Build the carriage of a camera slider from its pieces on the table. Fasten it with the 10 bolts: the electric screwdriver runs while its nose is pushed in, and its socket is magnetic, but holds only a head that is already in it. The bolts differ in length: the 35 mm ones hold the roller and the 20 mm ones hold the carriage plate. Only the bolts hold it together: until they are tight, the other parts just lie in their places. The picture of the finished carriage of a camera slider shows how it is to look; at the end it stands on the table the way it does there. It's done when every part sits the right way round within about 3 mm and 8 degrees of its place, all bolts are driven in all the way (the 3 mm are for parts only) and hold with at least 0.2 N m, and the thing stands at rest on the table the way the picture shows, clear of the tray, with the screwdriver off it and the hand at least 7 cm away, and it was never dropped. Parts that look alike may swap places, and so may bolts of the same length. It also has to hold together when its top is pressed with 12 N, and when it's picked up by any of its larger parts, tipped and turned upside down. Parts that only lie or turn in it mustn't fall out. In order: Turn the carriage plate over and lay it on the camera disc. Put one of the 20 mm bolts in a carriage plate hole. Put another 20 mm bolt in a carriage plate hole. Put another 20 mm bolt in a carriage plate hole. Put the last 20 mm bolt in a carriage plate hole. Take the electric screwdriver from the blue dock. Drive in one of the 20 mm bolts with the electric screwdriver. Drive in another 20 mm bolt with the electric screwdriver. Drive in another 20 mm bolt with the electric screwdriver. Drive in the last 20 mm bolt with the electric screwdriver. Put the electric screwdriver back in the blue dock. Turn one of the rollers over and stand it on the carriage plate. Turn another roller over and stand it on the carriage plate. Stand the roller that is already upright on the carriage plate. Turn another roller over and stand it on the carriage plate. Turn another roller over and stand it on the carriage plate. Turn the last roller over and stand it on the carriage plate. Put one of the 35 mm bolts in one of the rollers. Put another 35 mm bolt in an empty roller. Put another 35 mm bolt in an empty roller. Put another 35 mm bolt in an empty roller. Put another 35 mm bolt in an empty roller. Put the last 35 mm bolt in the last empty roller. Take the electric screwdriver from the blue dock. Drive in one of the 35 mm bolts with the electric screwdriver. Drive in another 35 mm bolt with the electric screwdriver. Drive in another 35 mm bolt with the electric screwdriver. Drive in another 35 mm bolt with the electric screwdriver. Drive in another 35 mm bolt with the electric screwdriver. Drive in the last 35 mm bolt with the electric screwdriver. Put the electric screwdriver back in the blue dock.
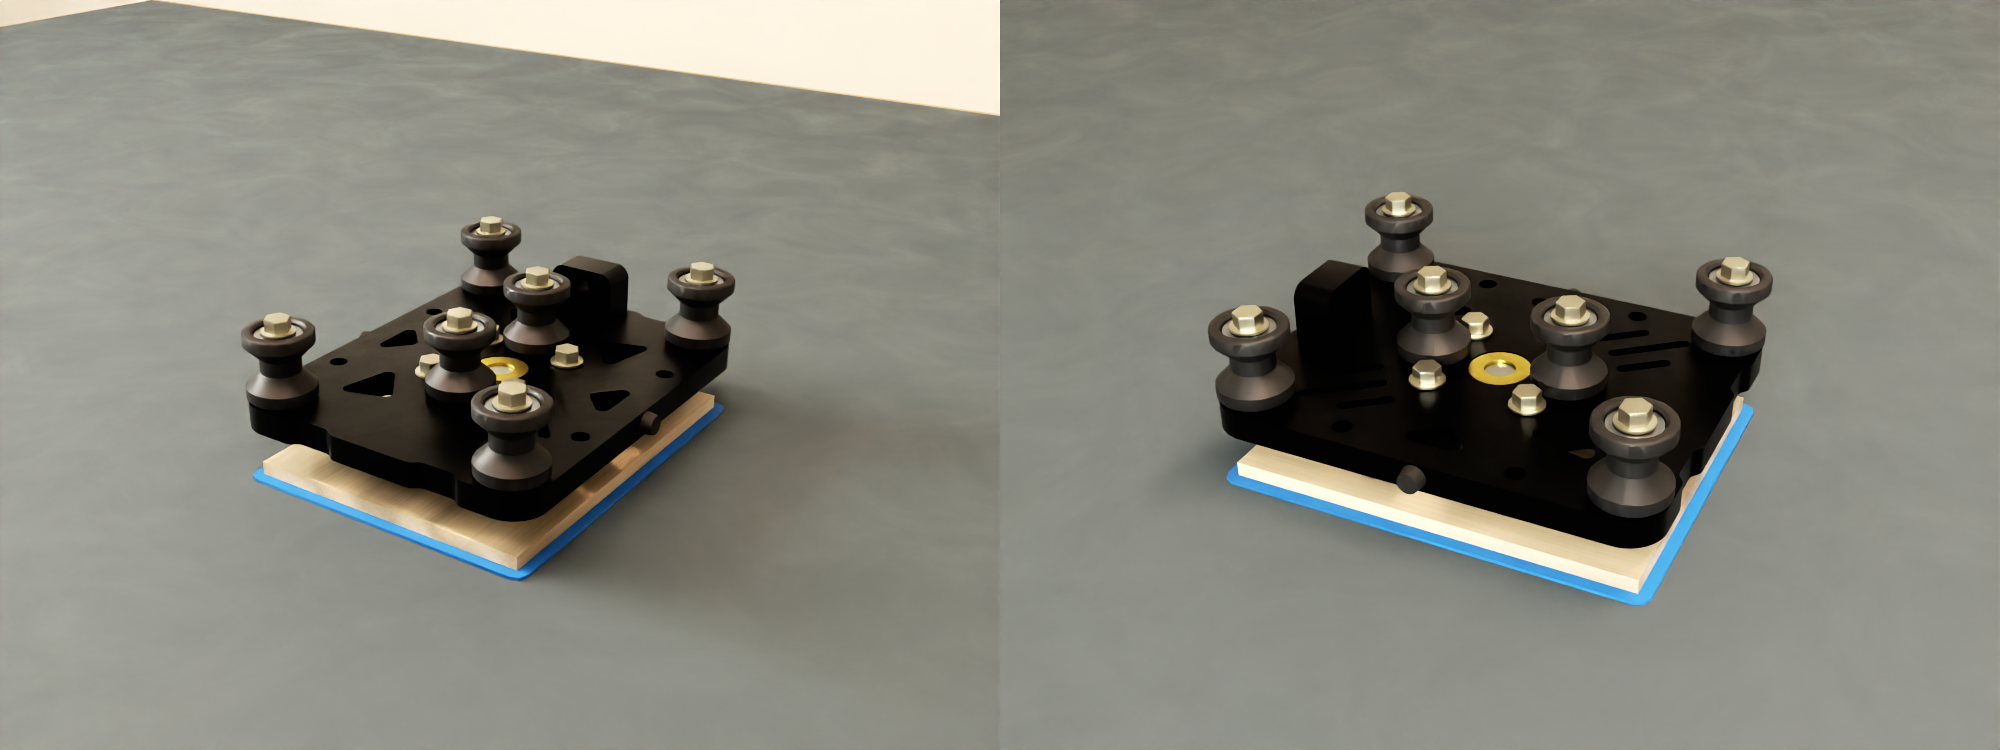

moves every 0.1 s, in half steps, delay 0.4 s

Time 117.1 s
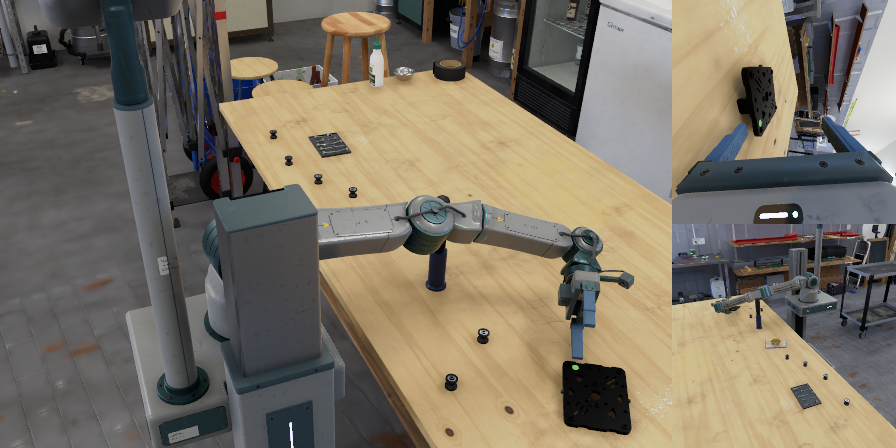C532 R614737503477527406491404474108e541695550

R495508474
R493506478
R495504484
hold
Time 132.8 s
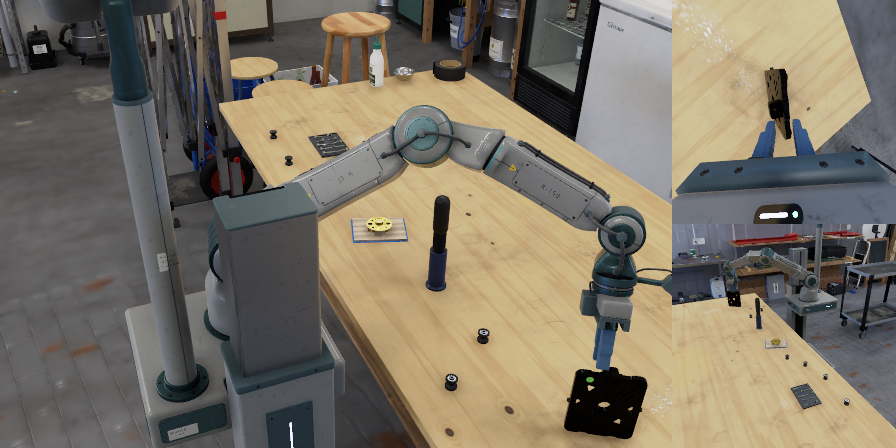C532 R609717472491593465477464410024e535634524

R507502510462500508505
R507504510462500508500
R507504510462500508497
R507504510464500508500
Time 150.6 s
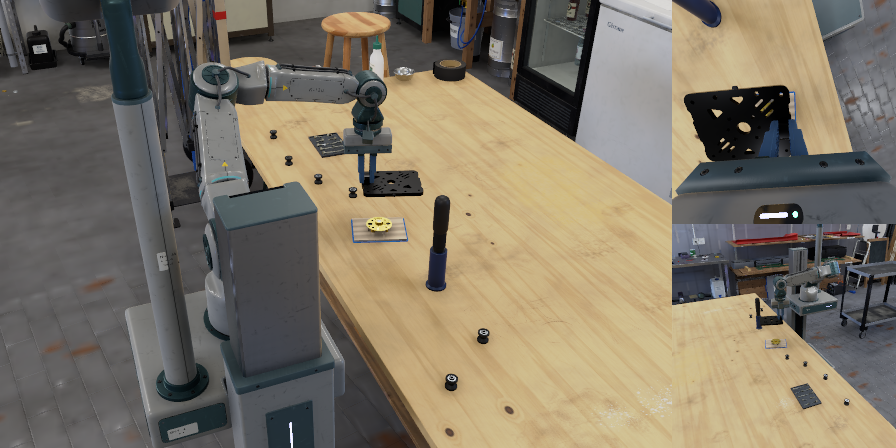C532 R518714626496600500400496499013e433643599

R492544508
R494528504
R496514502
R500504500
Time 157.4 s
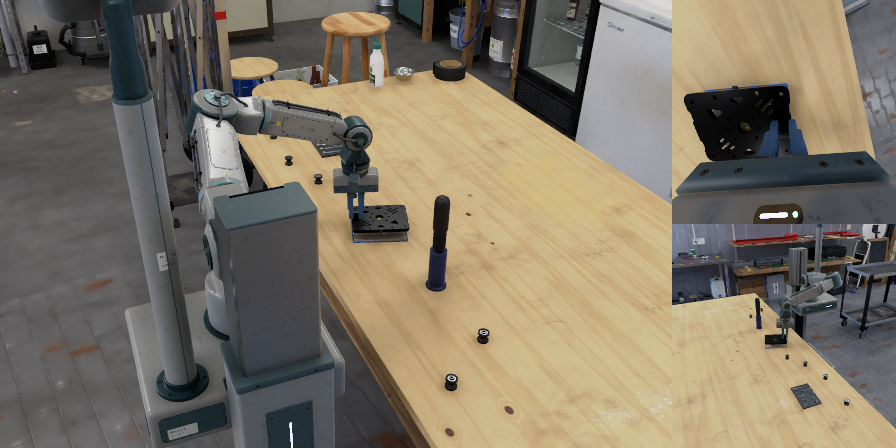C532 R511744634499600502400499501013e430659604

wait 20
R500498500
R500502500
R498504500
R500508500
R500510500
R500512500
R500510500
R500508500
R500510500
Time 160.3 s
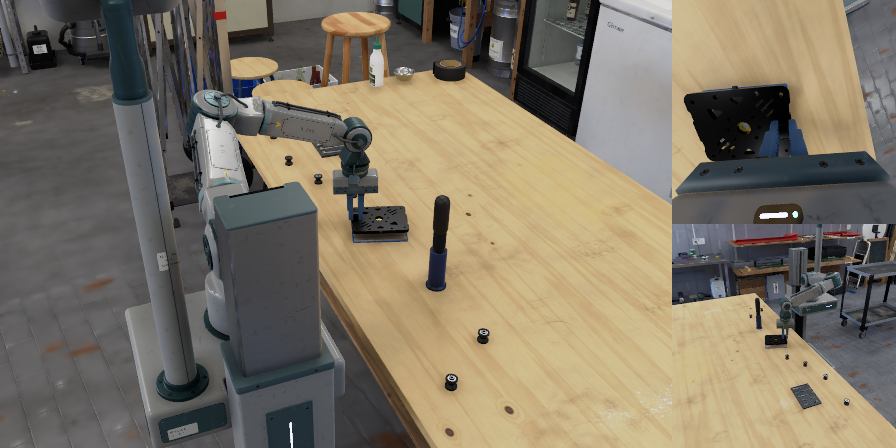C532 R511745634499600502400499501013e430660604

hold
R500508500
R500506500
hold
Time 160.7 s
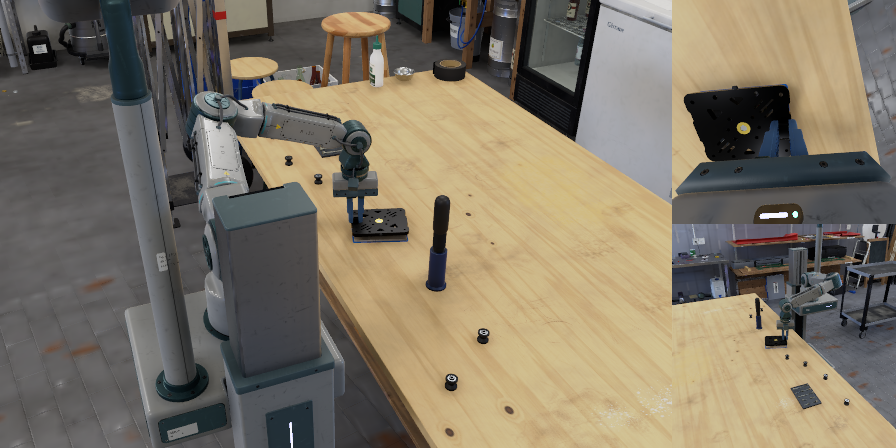C532 R511747634499600502400499501013e430660604

R500504500
hold
hold
hold
hold
hold
Re563394481
Re563394481
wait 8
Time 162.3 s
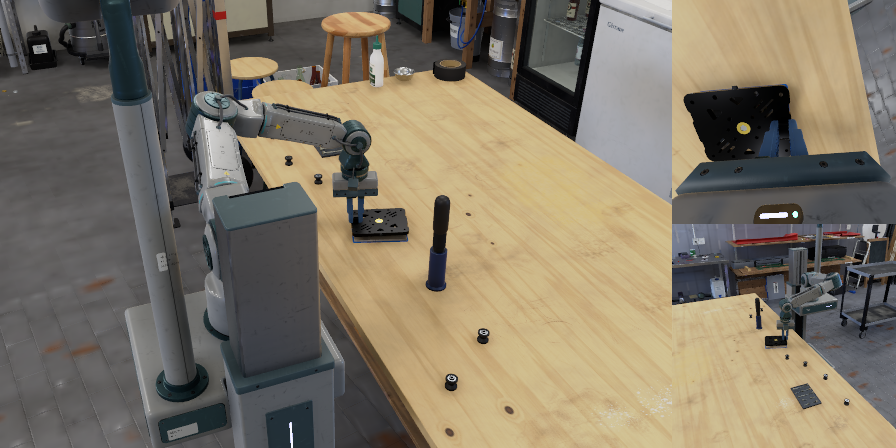C532 R511747634499600502400499501013e430660604

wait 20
R500504500500500502515
R500504500500500502511
hold
hold
hold
hold
hold
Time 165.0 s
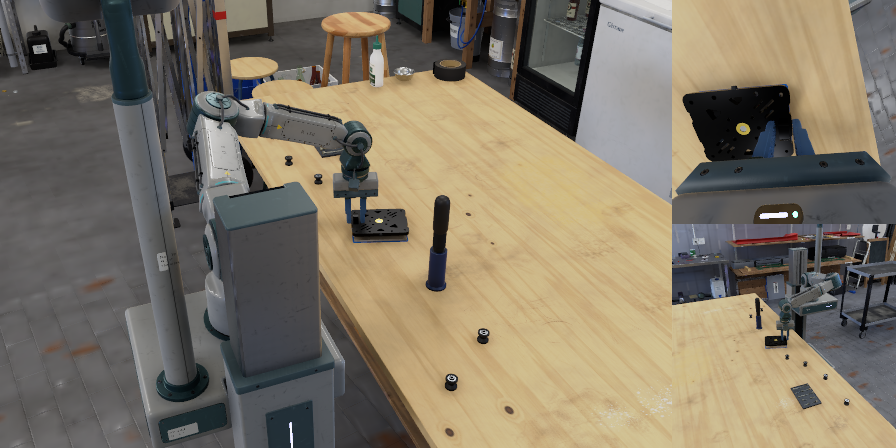C532 R511748634499600502400499501024e430660604

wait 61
R500498500
R500494500
R500486500
R500476500
R500468500
R500460500
R500460500
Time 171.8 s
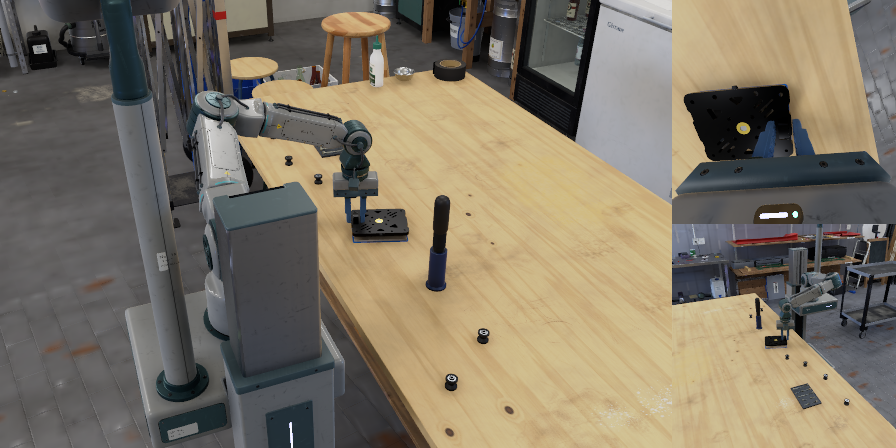C532 R511747634499600502400499501024e430660604

R500464500
R500470502e496492496
R500478500
R500488500
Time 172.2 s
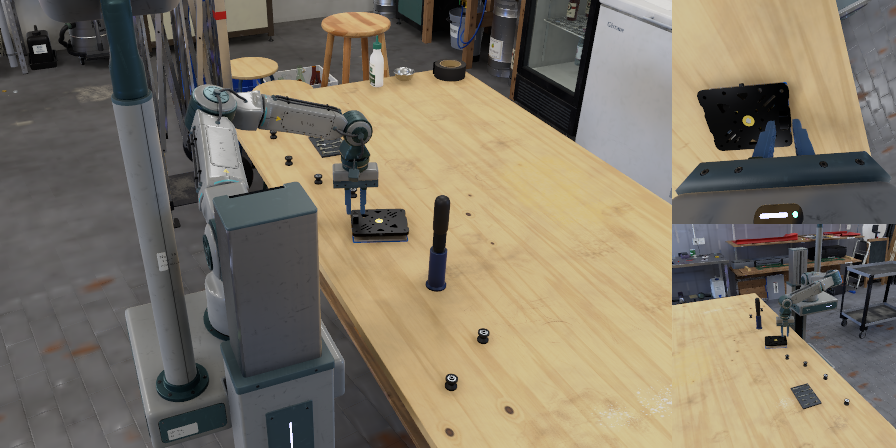C532 R511741634499600503400499502024e430656603

hold
hold
hold
hold
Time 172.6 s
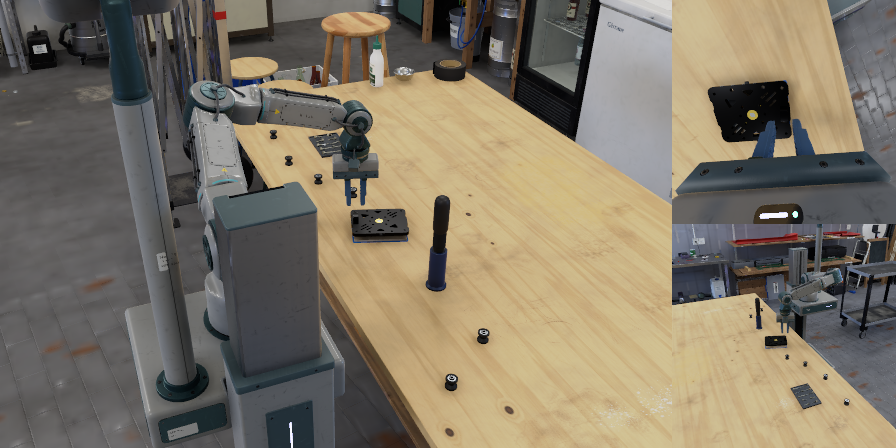C532 R511734634499600503400499501024e429654602

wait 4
R500500498
hold
R502500498 B501500500
R502500496 B502500500
R502500494 B503500500
R502500494 B503500500
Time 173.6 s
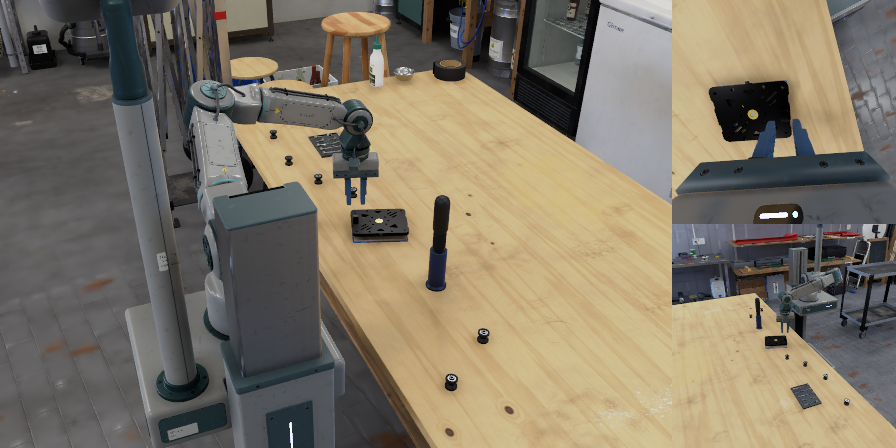C532 R511734634499600502400499501024e429653602

R502498496 B503500500
R504500494 B504500500
R504500492 B504500500
R504500492 B505500500
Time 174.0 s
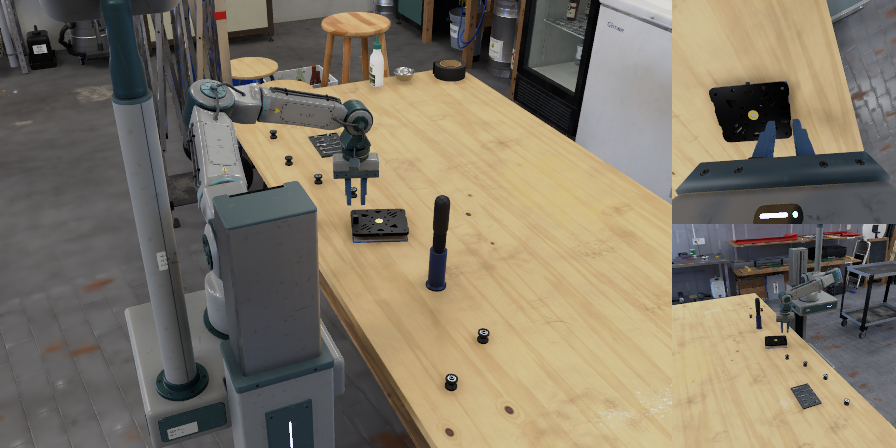C532 R511734634499600502400499502024e429653602

R503498490 B505500501
R503500488 B506500500
R503500488 B506500500
R505500488 B507500500
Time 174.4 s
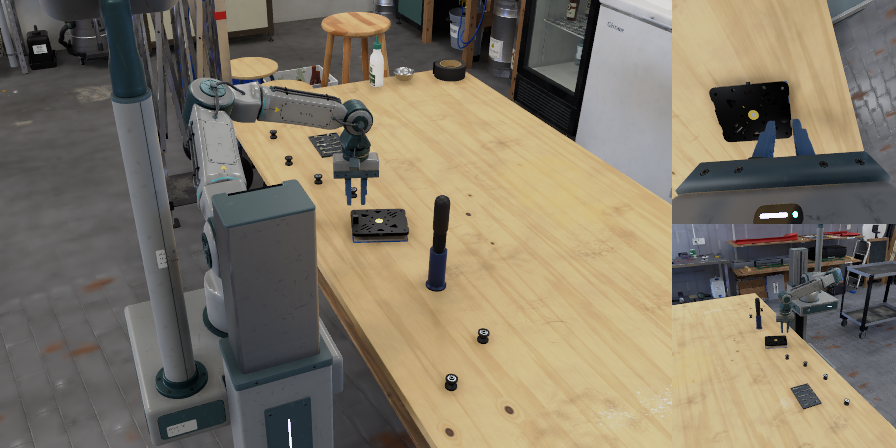C532 R512734634499600502400499501024e429653604

R505500488 B507500500
R505500486 B508500500
R505500484 B508500500
R507500484 B508500500
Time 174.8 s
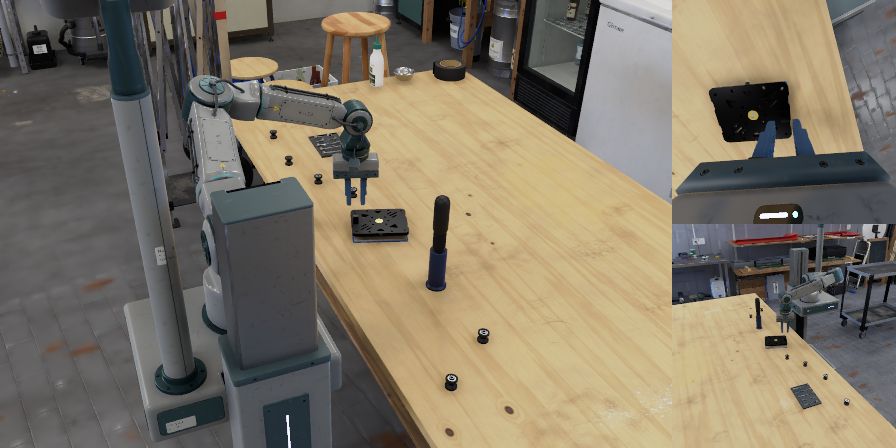C532 R511734634498600502400498501024e428652606

R507500484 B509500500
R507500482 B510500500
R507500482e500502500 B510500500
R507500482 B510500500
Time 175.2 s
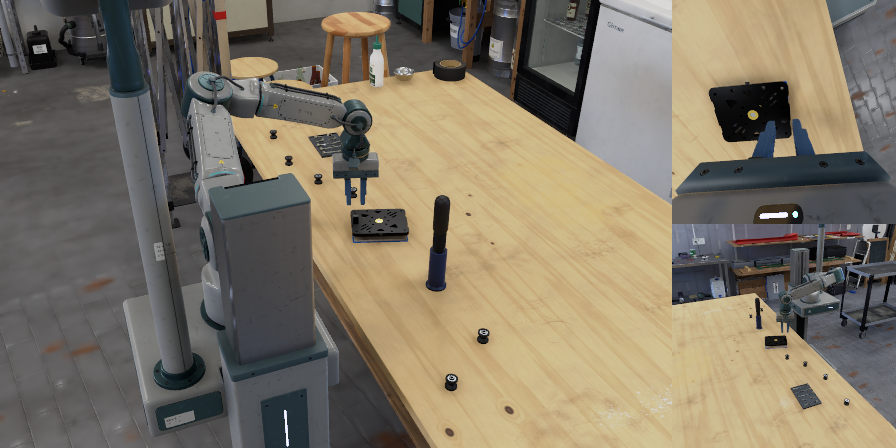C532 R511734634498600503400498501024e427651608

R507500480 B510500500
R509500479 B511500500
R509500477 B512500500
R509500477 B512500500
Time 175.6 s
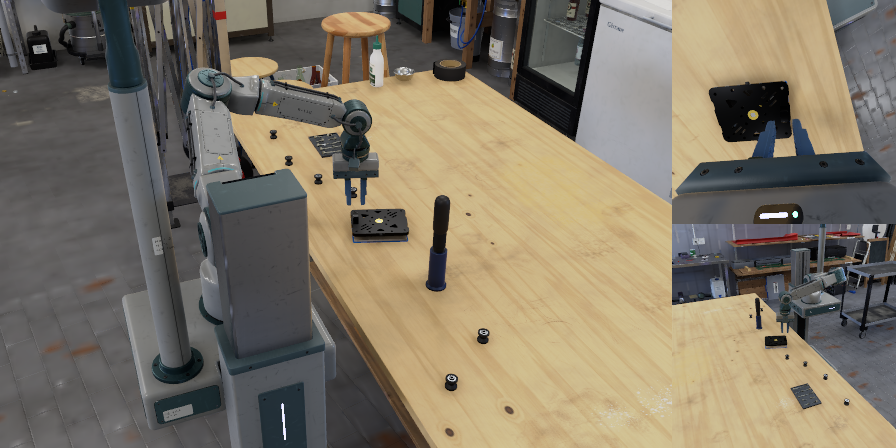C532 R511734634499600502400499501024e427650612

R509500477 B512500500
R509498475 B513500500
R509498475 B513500500
R509500475e504500502 B513500500
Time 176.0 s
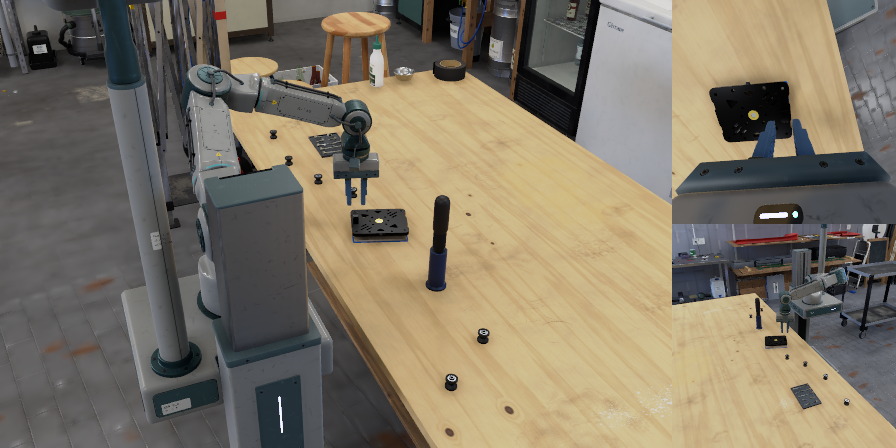C532 R512734634498600502400498501024e426649616

R511500473 B514500500
R511500473 B515500500
R511500473 B515500500
R510500471 B514500500
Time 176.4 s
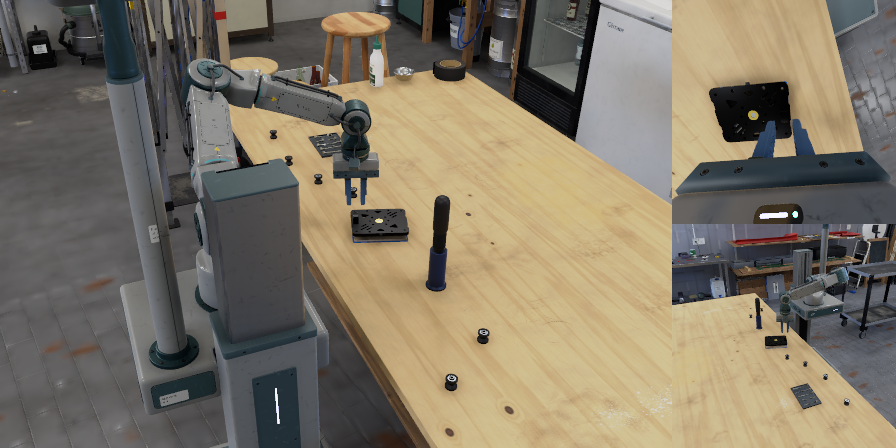C532 R511734634499600503400498501024e425648621

R512500471 B515500500
R512500471 B515500500
R510500471 B516500500
R510500469e508500502 B516500500
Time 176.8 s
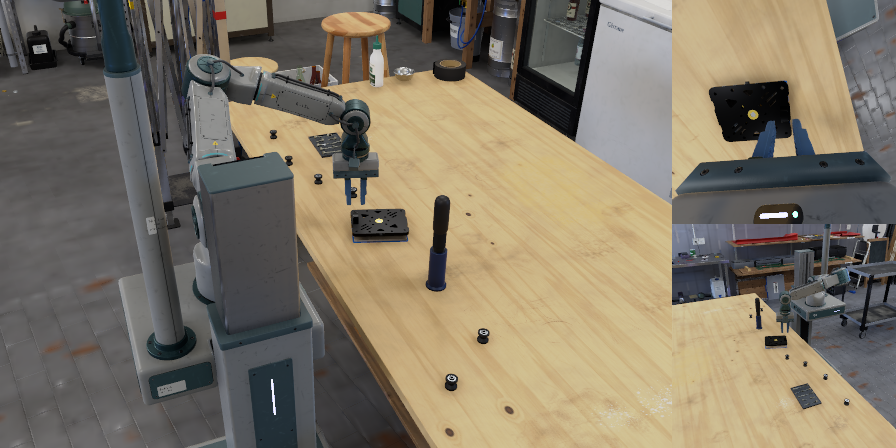C532 R511734634499600502400499501024e425647626

R512500469 B516500500
R512500469 B516500500
R512498469 B517500500
R510500469 B517500500
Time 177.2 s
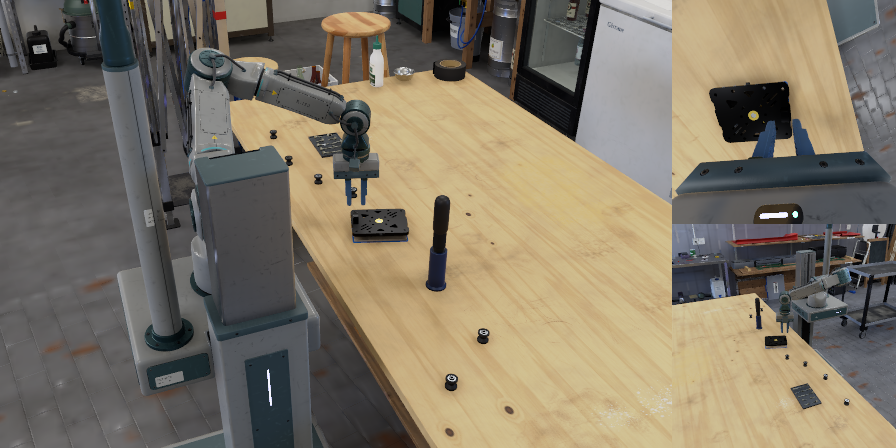C532 R512734634498600502400498501024e425646632

R510500469 B517500500
R512500467 B517500500
R512500465e516500503 B518500500
R512500467 B518500500
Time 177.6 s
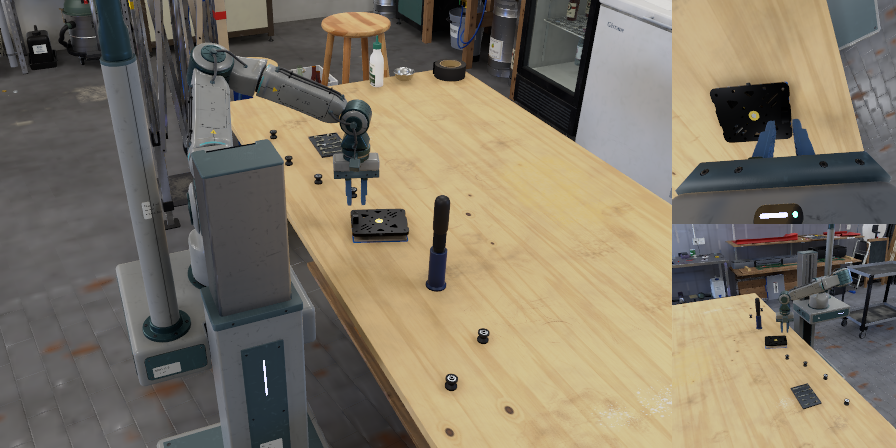C532 R512734633499600503400498501024e426645639

R514500467 B518500500
R514500465 B518500500
R512500465 B518500500
R512500467 B518500500
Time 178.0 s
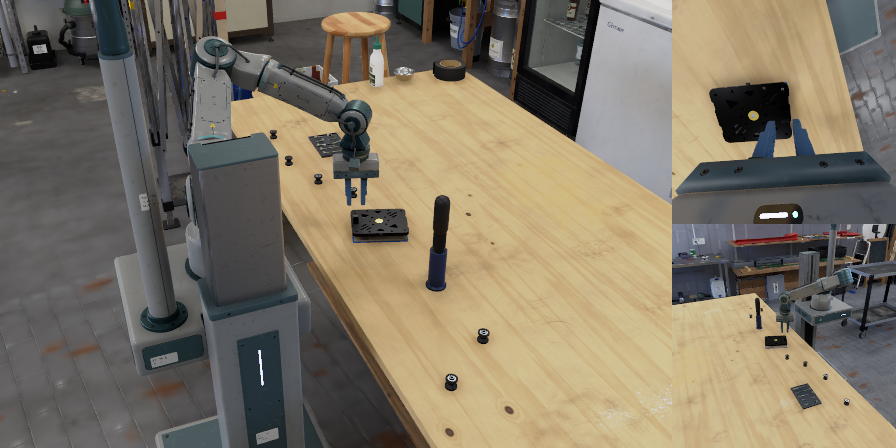C532 R511734633498600502400498501024e427644646

R512500465 B518500500
R514500465e520502501 B518500500
R512500465 B518500500
R512500465 B519500500
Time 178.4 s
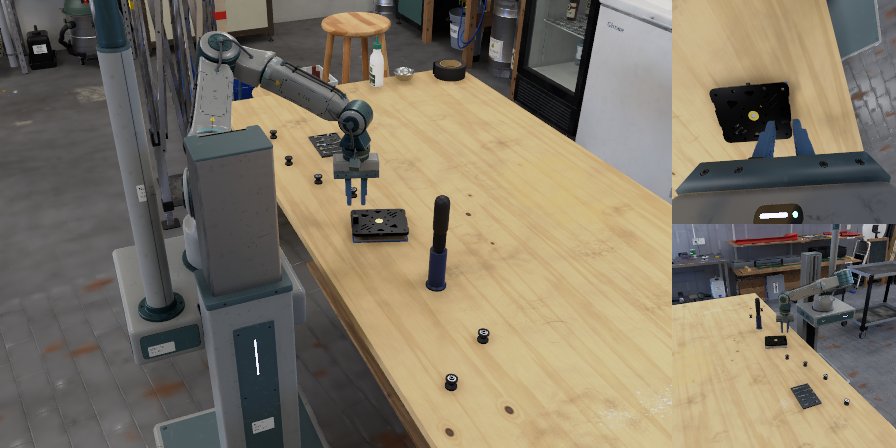C532 R512734633498600502400498501024e428643653

R514498465 B519500500
R514500465 B519500500
R514500465 B518500500
R514500465 B518500500
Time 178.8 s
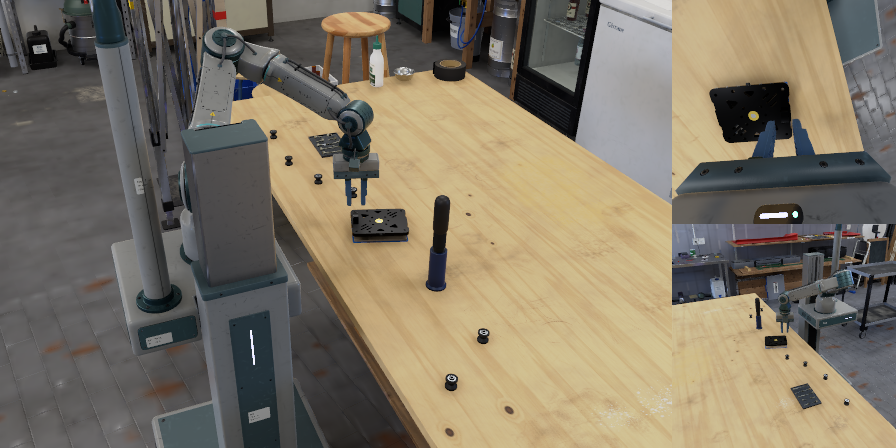C532 R512734633498600502400498501024e430642659

R512500465e526502501 B519500500
R512500465 B519500500
R512500465 B519500500
R514500463 B518500500
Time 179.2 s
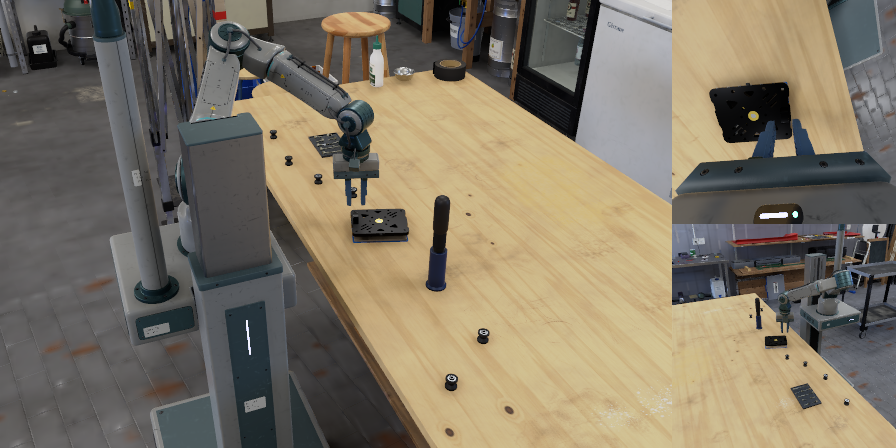C532 R512734633498600502400498501024e434641666

R514500465 B518500500
R512500467 B518500500
R512500465 B519500500
R512500465e528504494 B519500500
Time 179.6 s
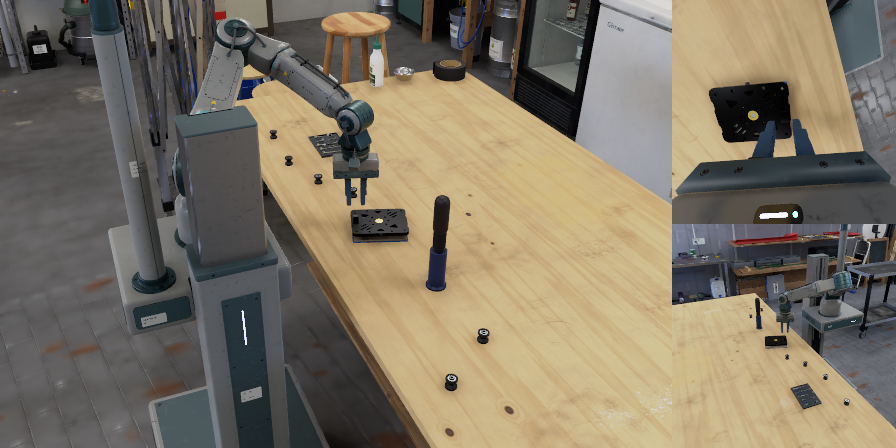C532 R511734634498600502400498501024e437641673

R514500465 B518500500
R512500467 B517500500
R512498467 B518500500
R512500467 B518500500
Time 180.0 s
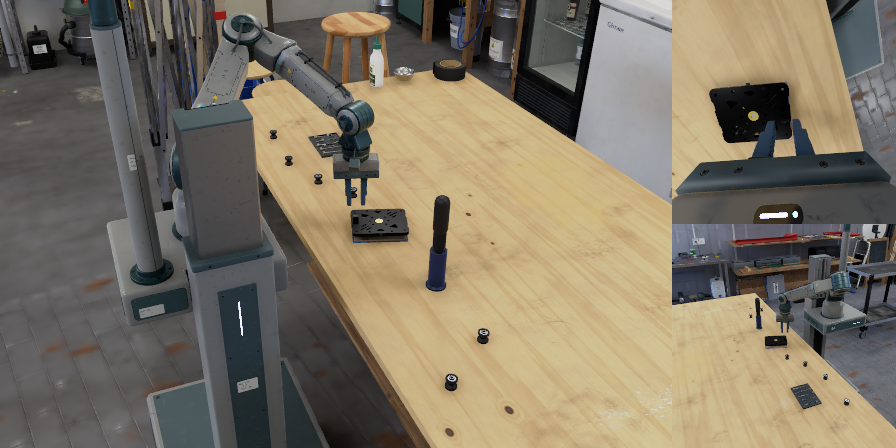C532 R512734633498600502400498501024e441640678

R512500467 B518500500
R512500467 B517500500
R512500467e530504492 B517500500
R512500469 B517500500
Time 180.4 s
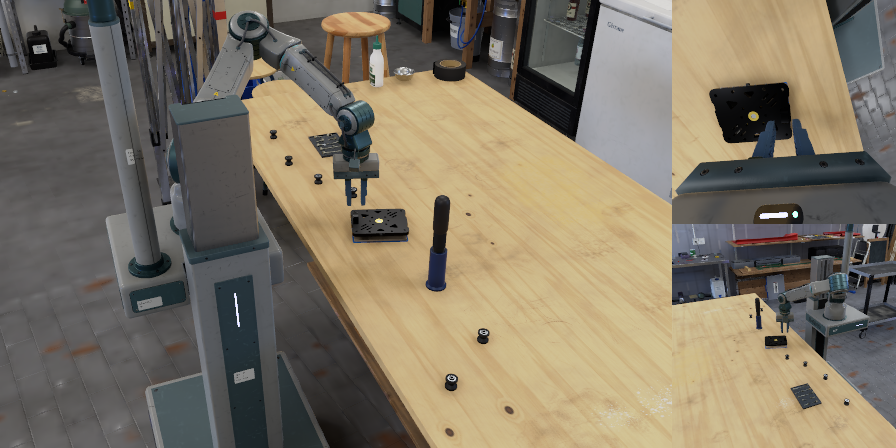C532 R512734633498600502400498501024e444640683

R512500469 B517500500
R512500469 B516500500
R512500469 B516500500
R512500469 B516500500
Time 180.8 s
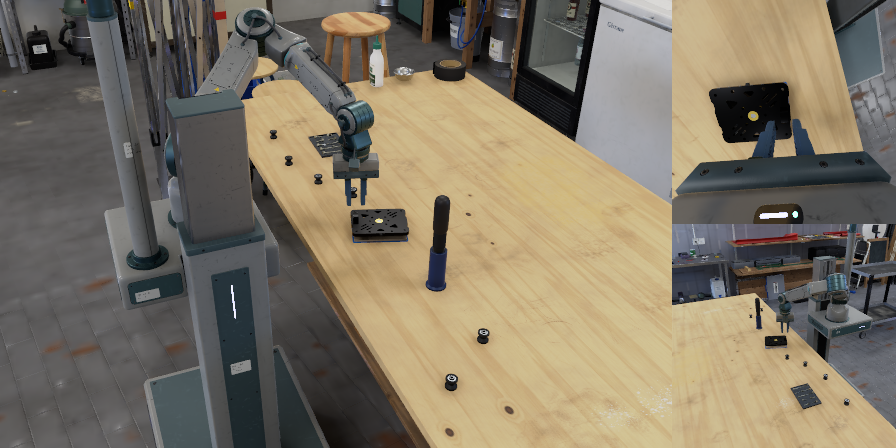C532 R511734633498600502400498501024e448640688

R510498471 B516500500
R508498471e526506491 B515500500
R510500471 B515500500
R511502473 B515500500
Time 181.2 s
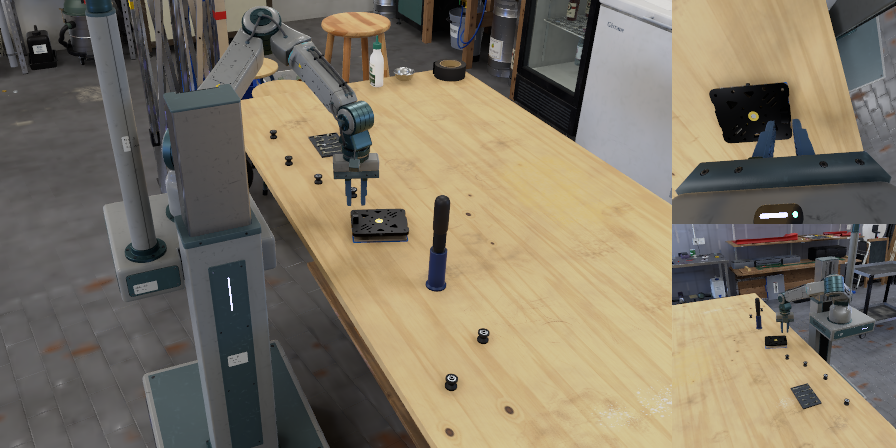C532 R512734633498600502400498501024e452639692

R511500473 B514500500
R509500473 B514500500
R511500473 B514500500
R511500475 B514500500
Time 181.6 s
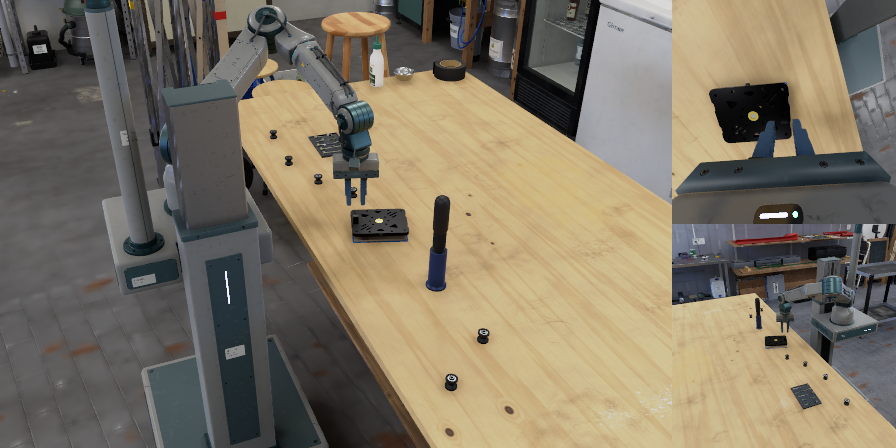C532 R511734633498600502400498501024e455640695

R509498475 B513500500
R509500475 B512500500
R509500477 B512500500
R509500477 B512500500
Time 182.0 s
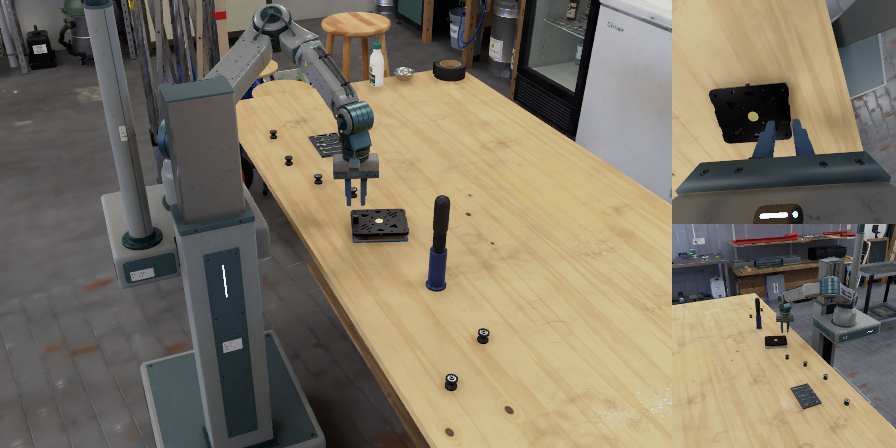C532 R511734633498600502400498502024e458640698

R507498478e518506491 B512500500
R507500480 B511500500
R507500480 B511500500
R507500482 B510500500
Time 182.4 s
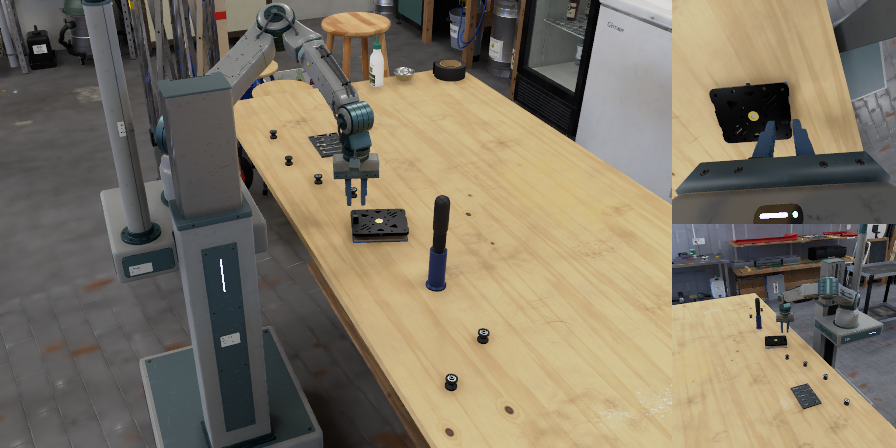C532 R512734633498600502400498501024e461640699

R507500482 B510500500
R507500482 B509500500
R507500484 B509500500
R505500484 B509500500
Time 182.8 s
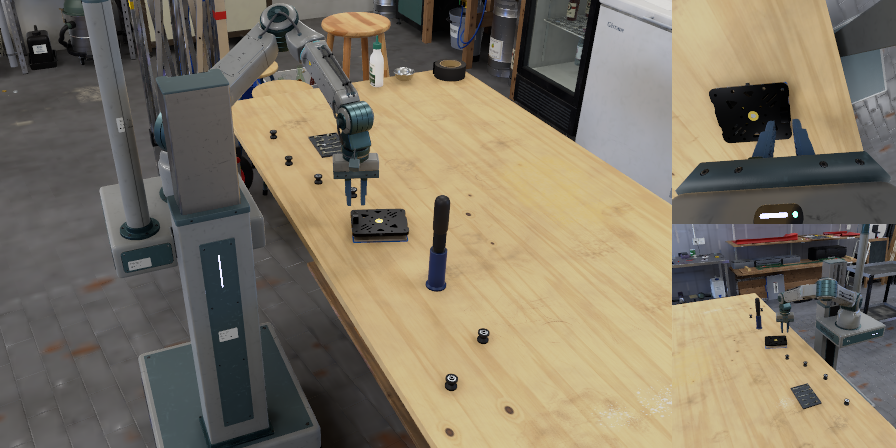C532 R511734633498600502400498501024e463641701

R505500484 B508500500
R505500486 B507500500
R505500486 B507500500
R503500488 B507500500
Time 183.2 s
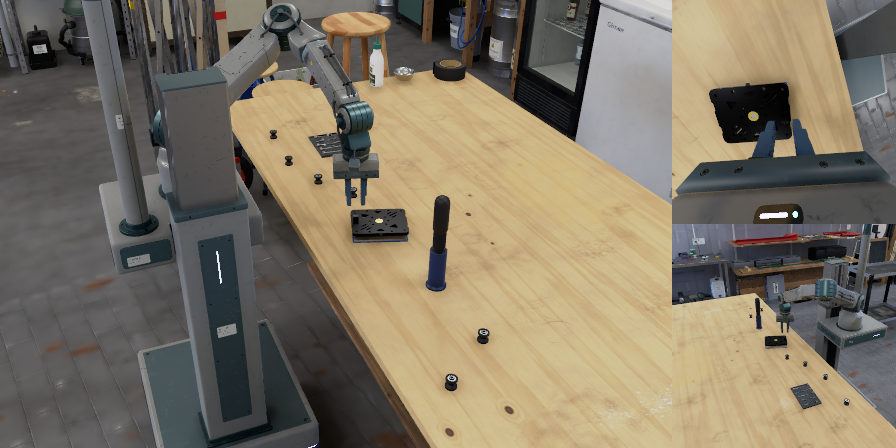C532 R512734633498600502400498501024e464641702

R503498490 B506500500
R503498490 B506500500
R503500490 B505500500
R504500492 B505500500
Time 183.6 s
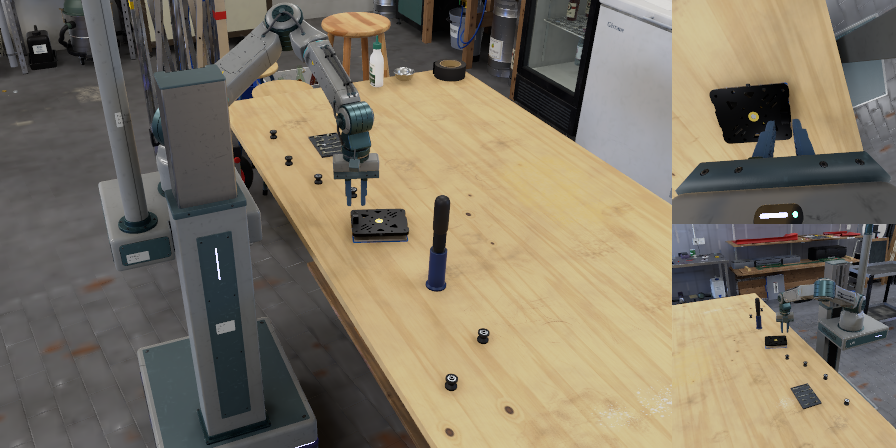C532 R512734633498600502400498502024e466641703

R504500492 B504500500
R504500494e504508500 B504500500
R502500496 B503500500
R502500494 B503500500
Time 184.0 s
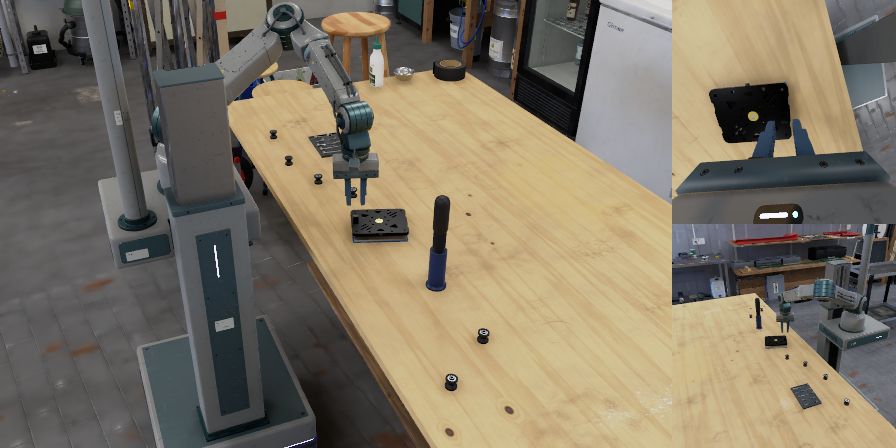C532 R511734633498600502400498501024e466641704

hold
R500500496 B502500500
hold
R500500498
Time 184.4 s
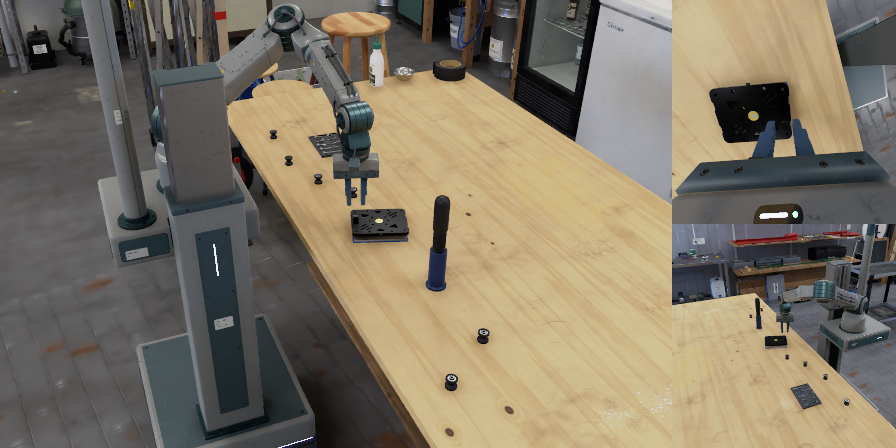C532 R511734634498600502400498501024e467642705

hold
hold
hold
hold
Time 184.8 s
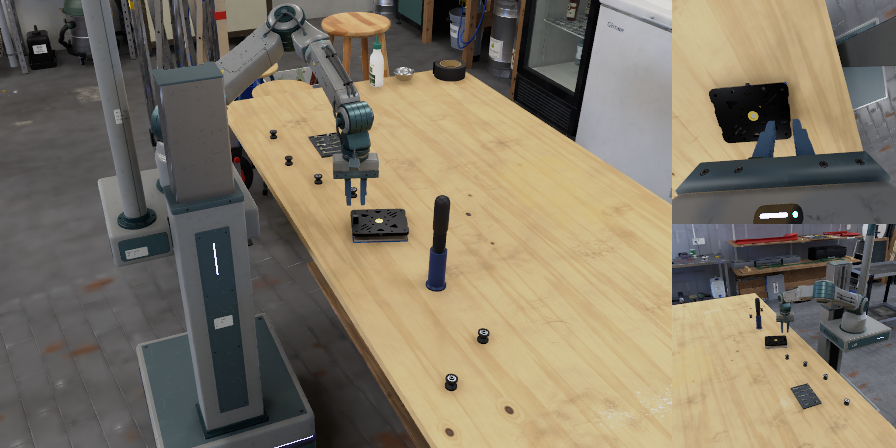C532 R511734633498600502400498501024e467642705

hold
hold
hold
hold
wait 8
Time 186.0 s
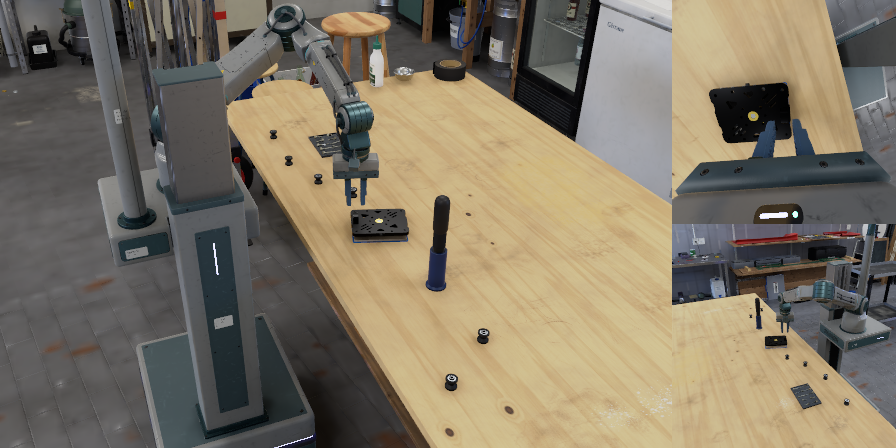C532 R511734633498600502400498501024e467642705

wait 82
R500500502
R499498512500496502500
R495496526502490504500
R490494545504482506500
R487494561506474508500
R486492577507468512500e463488528
R485492585509466514500
R483494589509464514500e459492528
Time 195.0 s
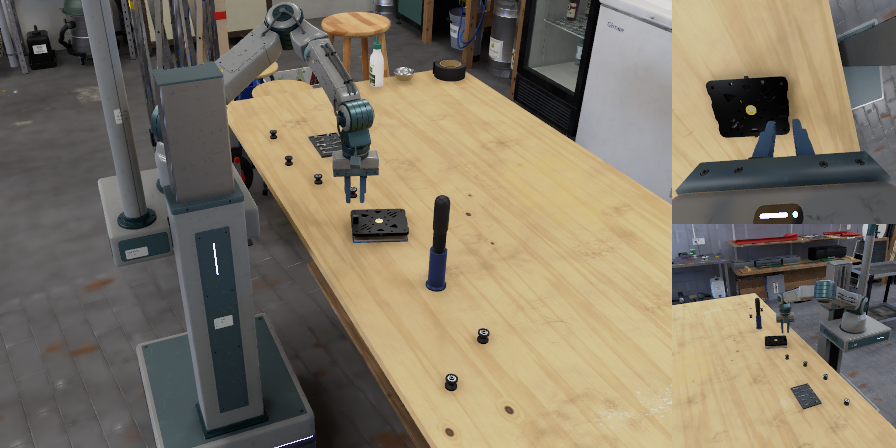C532 R511733637496600503400497497024e466641706

R481496589509464512503
R481498589509464512500
R483498589509464514493e467494522
R485500587509464514500
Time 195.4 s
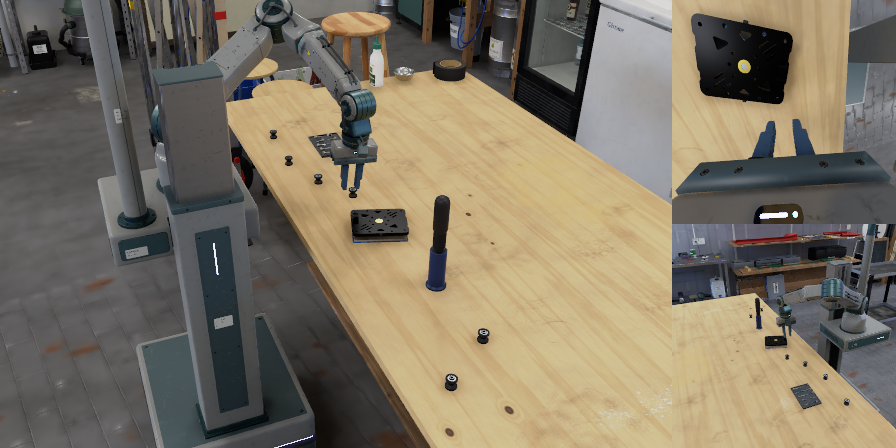C532 R508732654487599506404489474024e458638711

R485502589509464514493
R485502589509464514500e475502517
R483502589509464514500
R483506589509464514500
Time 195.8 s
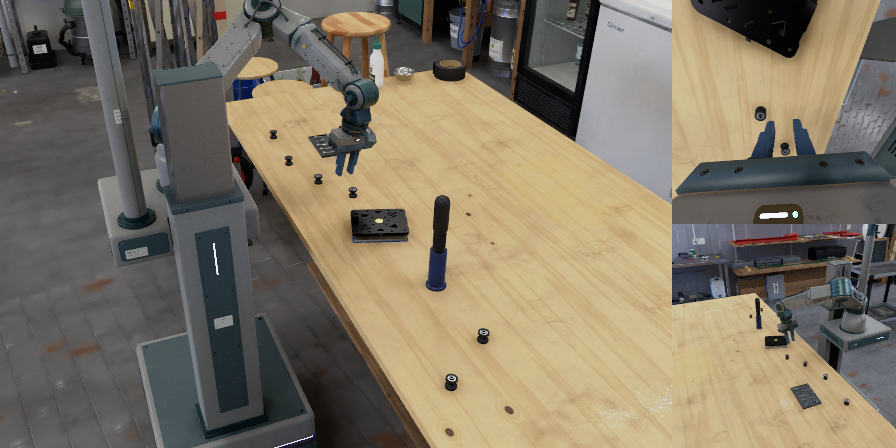C532 R504732673477597507416483449020e450637716

R485506587509464512500e483510515
R485506587509464512500
R483508591509464514503
R485508589509464514500e493520514
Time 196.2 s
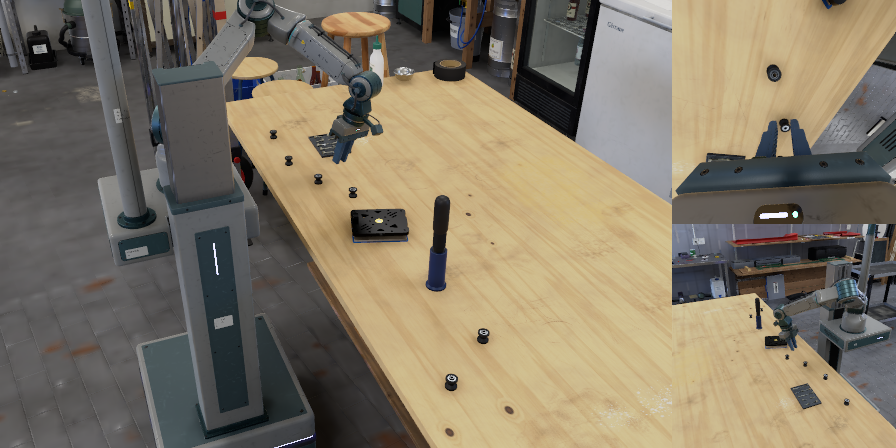C532 R500733692466594505434480428018e445637720

R485510587509466514495
R483510589509466514500
R483510589511464513500
R483512587511464511500e501532514
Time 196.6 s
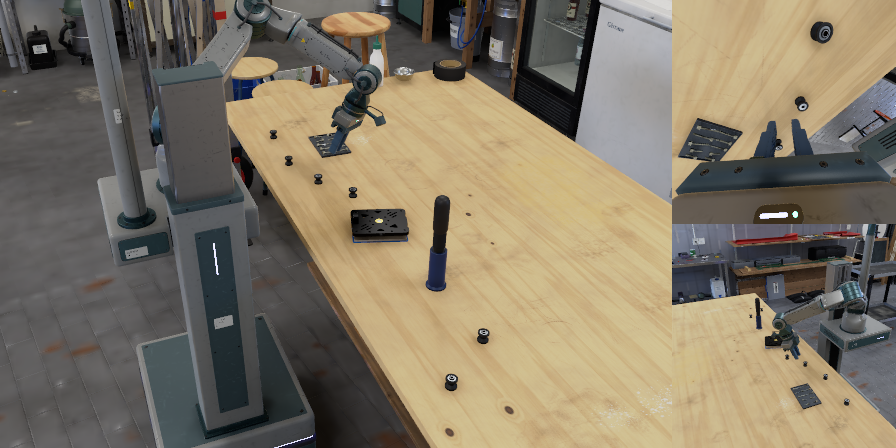C532 R496734709458591501454479414021e441639723

R483514589509464512500
R481516589509464514500
R481516589509464514500
R483518587509466512500
